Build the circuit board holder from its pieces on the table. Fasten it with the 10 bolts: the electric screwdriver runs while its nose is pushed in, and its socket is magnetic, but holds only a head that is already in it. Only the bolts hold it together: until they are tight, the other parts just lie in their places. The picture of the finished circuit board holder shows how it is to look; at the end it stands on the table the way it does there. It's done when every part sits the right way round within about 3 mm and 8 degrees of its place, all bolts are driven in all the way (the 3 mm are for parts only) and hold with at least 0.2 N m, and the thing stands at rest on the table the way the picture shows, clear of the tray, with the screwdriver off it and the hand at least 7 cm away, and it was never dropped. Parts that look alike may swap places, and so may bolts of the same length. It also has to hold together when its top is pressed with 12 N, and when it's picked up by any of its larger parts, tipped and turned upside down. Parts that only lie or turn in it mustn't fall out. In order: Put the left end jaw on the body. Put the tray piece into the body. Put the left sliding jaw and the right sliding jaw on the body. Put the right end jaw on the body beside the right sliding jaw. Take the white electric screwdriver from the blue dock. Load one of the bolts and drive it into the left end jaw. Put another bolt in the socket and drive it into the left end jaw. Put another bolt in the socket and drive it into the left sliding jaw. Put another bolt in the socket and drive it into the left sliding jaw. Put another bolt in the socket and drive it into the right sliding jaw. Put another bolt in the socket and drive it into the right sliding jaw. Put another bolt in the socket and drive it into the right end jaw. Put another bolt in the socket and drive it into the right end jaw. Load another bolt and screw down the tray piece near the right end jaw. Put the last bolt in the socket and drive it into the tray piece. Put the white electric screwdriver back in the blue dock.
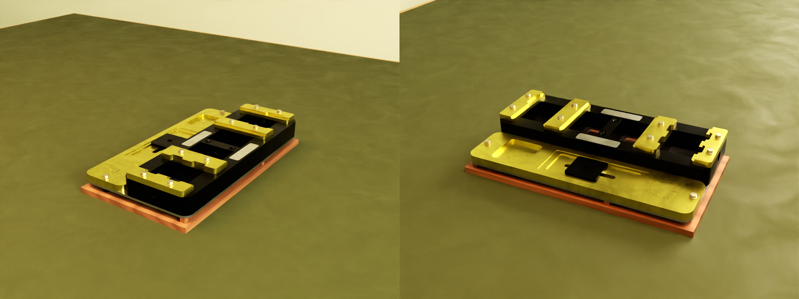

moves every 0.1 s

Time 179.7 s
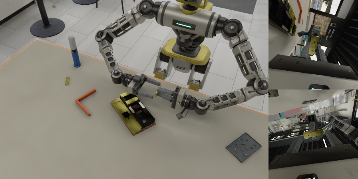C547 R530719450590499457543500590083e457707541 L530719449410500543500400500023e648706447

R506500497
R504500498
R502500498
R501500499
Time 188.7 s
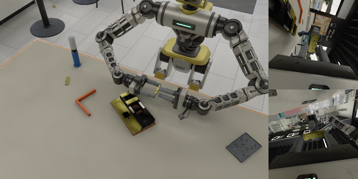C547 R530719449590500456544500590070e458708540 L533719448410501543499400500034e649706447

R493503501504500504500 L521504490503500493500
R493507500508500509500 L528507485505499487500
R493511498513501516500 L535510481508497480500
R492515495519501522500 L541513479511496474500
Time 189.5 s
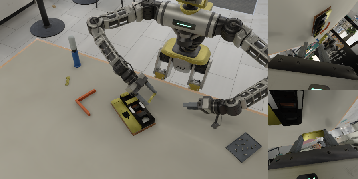C547 R523731446566569469555485583070e450677525 L566729433421549537440427468037e667682449

R486518493524509533500 L546515476510485468493
R484517493523510534500e533452448 L548515476509483469500
R484517493521511532500 L549515476508481470490e509487506
R485517491518513528500 L549514476506479470500
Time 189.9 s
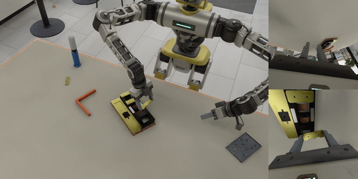C547 R516739442520597490572492568070e464657504 L588736422442577526427465441026e673675452

R487518490514514522500 L548513476504478471495
R490519491509512514500 L548514475502476472500
R494517493505510508500 L549513474500475473494
R497512496502506503500 L549512474498474474500
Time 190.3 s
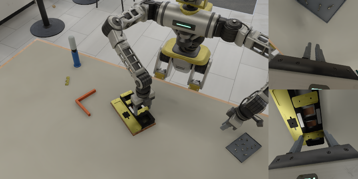C547 R512746439500600500584500554070e476657492 L610741411472595512446495416015e675672454

R499508499500503501500 L548513475497474476496
R500504499 L543516478496475480500
R501501500 L537519481496477485500
L527520486497481490500
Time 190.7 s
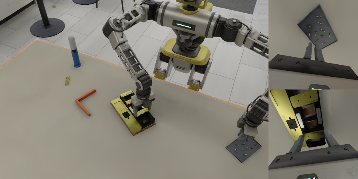C547 R512748439499600500585501553070e477658491 L628748402496600502480501402011e675672454

L517518491498487494500
L509513496499493497500
L503508498500497499503
R500500500 L501504500
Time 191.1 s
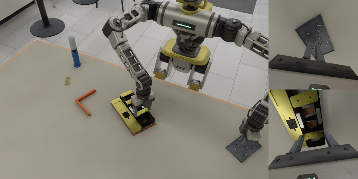C547 R512748439499600500585501553070e477658491 L632753401500600501490501401014e674673453

L500501500500500500496
hold
hold
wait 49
R500501500
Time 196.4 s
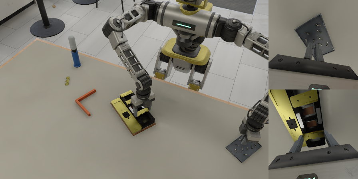C547 R512748439499600500585501553070e477658491 L632753401500600501490501401010e674673453

R500502500
R500503500
R500504500
R500505500501500499500
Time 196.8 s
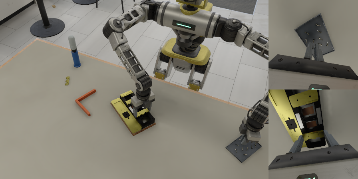C547 R512749439500600500585500553070e477659491 L632753401500600501490501401010e674673453

R500505500
R500504500
R500503500
R500503500
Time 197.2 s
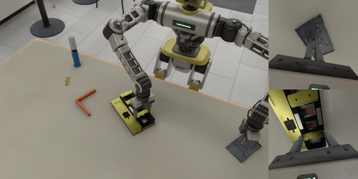C547 R512751439500600501585499553070e477660491 L632753401500600501490501401010e674673453

R500503500
R500503500
R500503500
hold
R500504500
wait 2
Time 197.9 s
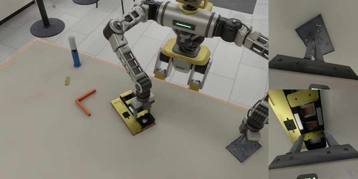C547 R512752438500600500585500553070e478661490 L632753401500600500490500401010e674673453

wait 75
R500504500500500500514
R500504500500500500510
R500503501
hold
